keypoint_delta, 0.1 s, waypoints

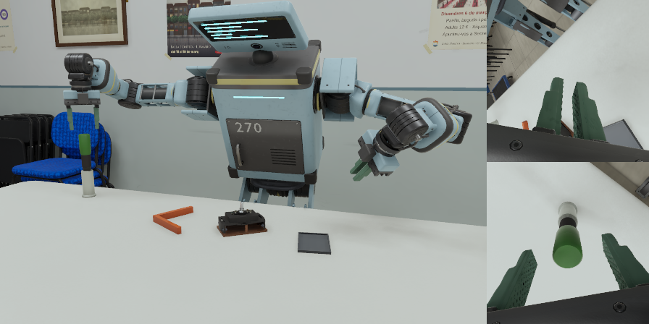R -547 151 1350, 0 100 1, 89 0 45, 70. L 305 244 1027, -33 71 62, 23 70 -68, 12. Base. Camera 397, 0 20 98, 100 0 0

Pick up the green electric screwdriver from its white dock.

R500499500500500498499500500 L475500503512498509512497507 B500500500
